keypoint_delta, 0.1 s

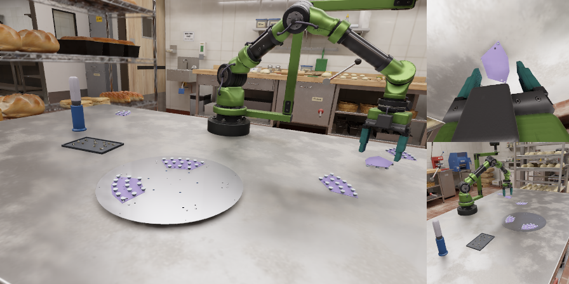R 496 227 692, 0 100 0, -68 0 74, 80. Camera 263, 2 30 95, 100 -5 0

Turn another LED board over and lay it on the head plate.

R503511499500501501500500501
